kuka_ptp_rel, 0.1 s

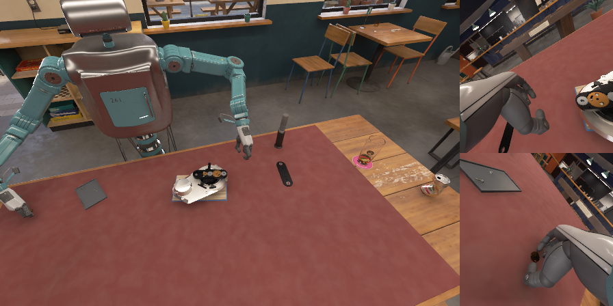R joints 0 46 13 76 81 -63 -65, 396 -494 -4, 1 2 -100, 81 58 2, 18, tips 16 23 106, 17 70 108, 6 44 74. L joints -9 76 2 108 54 -41 43, 470 453 147, 13 -17 -98, -97 -22 -9, 18, tips 17 -24 106, 17 -70 108, 6 -44 74. Torso joints 314. Base. Camera 1103 199 850, -67 21 -71, 29 96 1

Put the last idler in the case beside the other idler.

R: PTP_REL {A1 0.03, A2 -0.02, A3 -0.03, A4 -0.06, A5 -0.01, A6 0.02, A7 -0.04}
R: GRIP(15.0)
R: SET_thumb({thumb_x 0.5, thumb_y 1.1, thumb_z -0.5})
R: SET_index({index_x 0.5, index_y -1.2, index_z -1.0})
R: SET_middle({middle_x 0.0, middle_y 0.0, middle_z -1.6})
L: GRIP(18.1)
